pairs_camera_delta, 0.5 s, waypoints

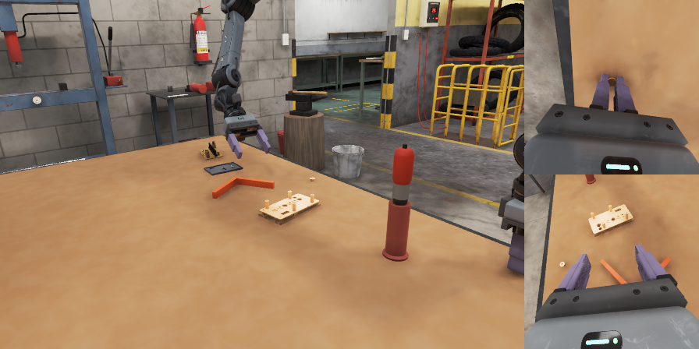R -26 -71 1061, 40 77 -50, -89 19 -42, 80. L 459 156 649, 4 94 34, -84 21 -49, 14. Base. Camera 400, -4 -94 -33

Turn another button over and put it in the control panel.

R: position x=+0 y=+0 z=+0 | L: position x=+0 y=+0 z=+0 grip=-5 | base forward=+0 left=+0 turn_left=+0.0
